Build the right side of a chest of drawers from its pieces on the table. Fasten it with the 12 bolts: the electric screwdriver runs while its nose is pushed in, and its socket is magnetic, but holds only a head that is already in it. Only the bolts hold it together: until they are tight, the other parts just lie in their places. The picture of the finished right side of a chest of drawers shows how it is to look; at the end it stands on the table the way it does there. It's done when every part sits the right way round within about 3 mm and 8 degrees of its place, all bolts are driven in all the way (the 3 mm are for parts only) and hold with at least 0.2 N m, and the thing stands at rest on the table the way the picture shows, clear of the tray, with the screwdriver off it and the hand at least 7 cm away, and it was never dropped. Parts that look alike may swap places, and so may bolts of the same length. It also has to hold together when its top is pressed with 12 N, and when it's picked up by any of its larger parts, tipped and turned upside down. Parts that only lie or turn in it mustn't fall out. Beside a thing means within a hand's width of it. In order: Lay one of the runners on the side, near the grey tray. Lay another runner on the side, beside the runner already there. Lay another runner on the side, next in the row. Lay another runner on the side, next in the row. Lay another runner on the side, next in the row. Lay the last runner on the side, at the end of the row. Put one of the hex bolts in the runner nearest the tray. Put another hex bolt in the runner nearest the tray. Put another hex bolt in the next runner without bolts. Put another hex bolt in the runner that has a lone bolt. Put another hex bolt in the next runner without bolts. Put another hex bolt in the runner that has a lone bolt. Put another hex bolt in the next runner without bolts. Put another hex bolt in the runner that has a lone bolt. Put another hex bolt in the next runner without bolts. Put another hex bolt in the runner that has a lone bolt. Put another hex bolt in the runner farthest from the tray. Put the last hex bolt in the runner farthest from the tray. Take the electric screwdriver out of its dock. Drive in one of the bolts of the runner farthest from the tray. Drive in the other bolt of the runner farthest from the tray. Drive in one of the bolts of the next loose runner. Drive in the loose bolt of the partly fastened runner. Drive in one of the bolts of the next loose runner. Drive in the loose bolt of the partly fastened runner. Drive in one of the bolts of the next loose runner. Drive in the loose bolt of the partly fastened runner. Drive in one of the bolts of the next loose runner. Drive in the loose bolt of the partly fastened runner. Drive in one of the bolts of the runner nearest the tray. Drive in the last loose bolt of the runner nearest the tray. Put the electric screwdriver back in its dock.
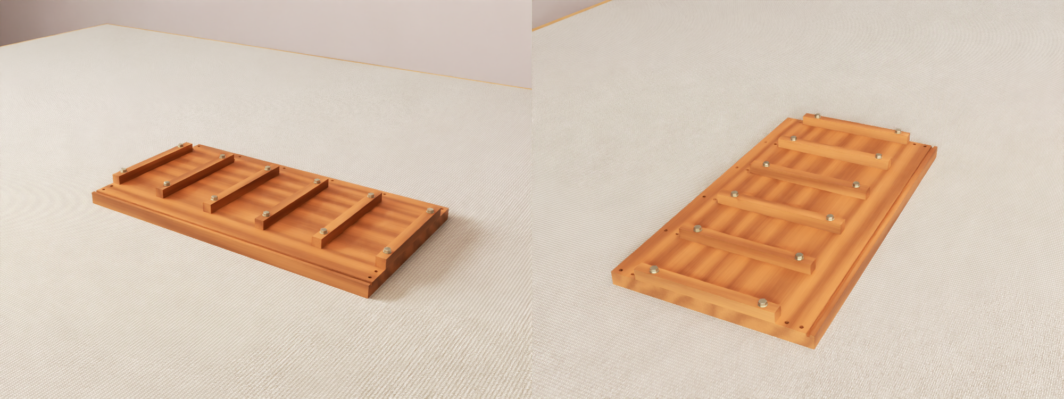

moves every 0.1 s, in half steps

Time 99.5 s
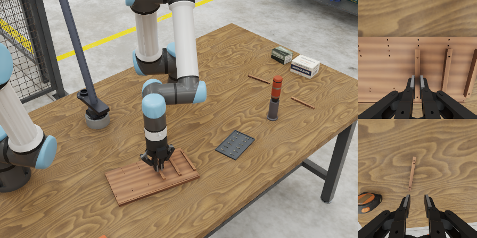C538 R337756390499600496590503545029 L477771527500600500591500541009

R473560473510526499500
R487546487503514500500
R497532494500504500500
R501516499
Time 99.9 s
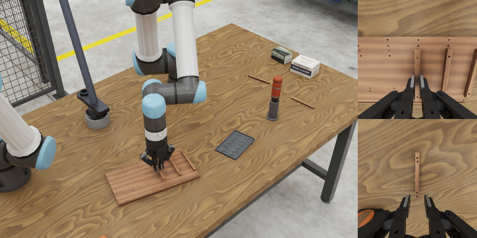C538 R333767386500600501594500533029 L477771527500600500591500541009

hold
R500498500
hold
hold
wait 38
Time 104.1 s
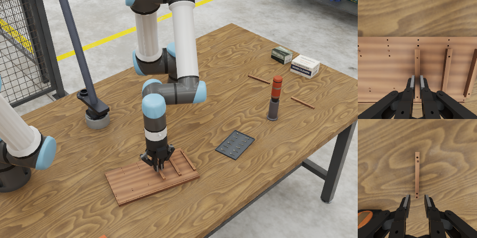C538 R333768386500600500594500533029 L477771527500600500591500541009

R500500500500500500497
R501508499500500500507 L500504500
R501520499500502500496 L501506501
R501530499 L501508501
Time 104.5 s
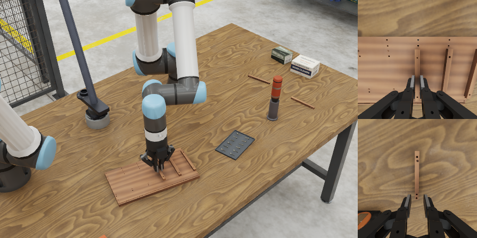C538 R333770386500600500594500533021 L477772527500600500591500541009

R499534499 L501506501
R499530499 L501506501
R499522499 L500506500
R500514503
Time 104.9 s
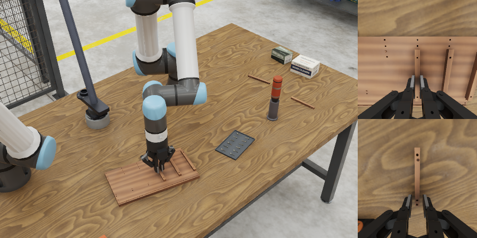C538 R333776385500600500595500532022 L477773527500600500591500541009

L499502501
hold
R500500500500500500478
hold
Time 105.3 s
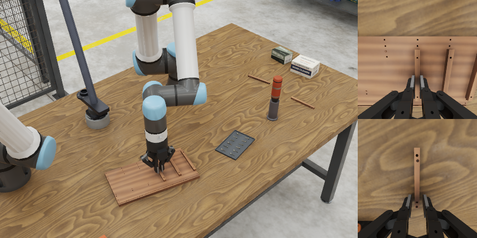C538 R333777385500600500595500532014 L477773527500600500591500541009

hold
R500500500
hold
hold
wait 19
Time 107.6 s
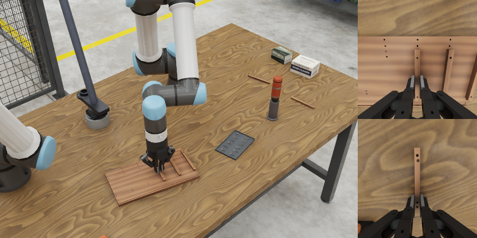C538 R333777385500600500595500532009 L477773527500600500591500541009

hold
hold
hold
hold
hold
hold
hold
hold
hold
L500502500
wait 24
R501498499 L500502500500500500514
R501486499 L500502500500500500511
R503472500 L500500500
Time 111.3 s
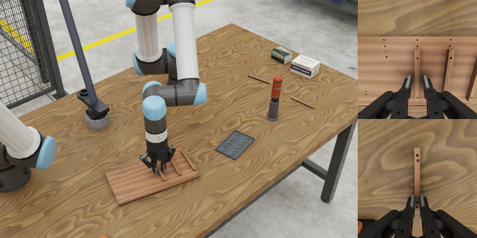C538 R333774385500600500595500532009 L477774527500600500591500541019

R506454506504502501500 L500488500
R514442517513506504500 L499472499
R534436531524512510500 L494450494494500500500
R552440547538520516500 L486432489486500503500
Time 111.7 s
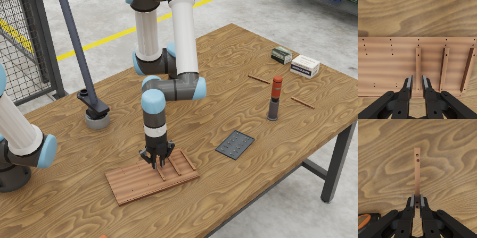C538 R339762391495599513597502526009 L476766526500600497591501541020

R563450558544522519500 L466424477467498507500
R569464564545522517500 L448430467450498510504
R572474564545522517500 L434440459442500510500
R572478564545522517500 L427450452442500510500
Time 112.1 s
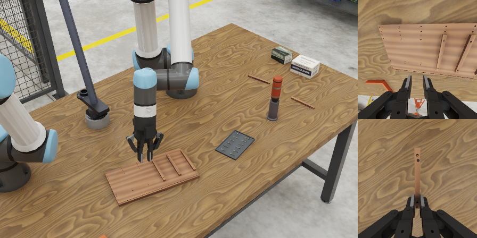C538 R353754404487589544599509511009 L464751519494592462590521537024

R575480564545522517500 L422460450441498511500
R577484564544522516500 L420466447439498512505
R575488564542522514500 L418470449439500512500
R576490565542522514500 L417472447438500511500
